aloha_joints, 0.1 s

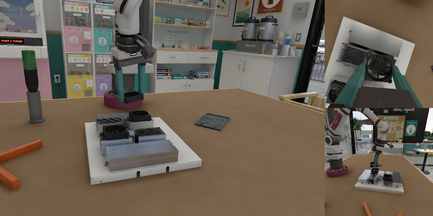R joints 15 33 97 -18 78 132, 348 -78 136, -24 12 -96, -13 98 16, 52. Camera 949 -277 298, -85 43 -30, 43 90 5
[0.260, 0.572, 1.695, -0.317, 1.355, 2.311, 0.65]

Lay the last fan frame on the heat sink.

[0.315, 0.611, 1.679, -0.389, 1.307, 2.486, 0.53]
